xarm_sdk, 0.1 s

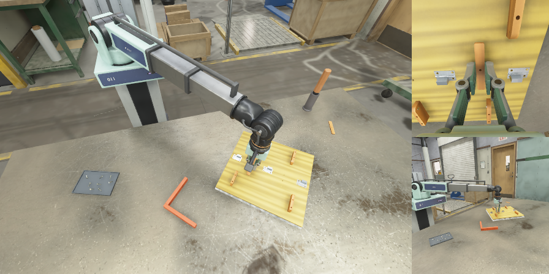R 713 434 44, -1 0 -100, -67 -74 1, 13. Base. Camera 1029 168 670, -61 16 -77, 26 96 -1
arm.set_servo_cartesian([713.5, 434.2, 43.8, 179.5, 0.1, -42.3])
arm.set_gripper_position(112)
base.move(0.0, 0.0, 0.0)

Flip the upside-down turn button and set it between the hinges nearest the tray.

arm.set_servo_cartesian([713.6, 434.5, 42.2, 179.5, 0.1, -42.3])
arm.set_gripper_position(67)
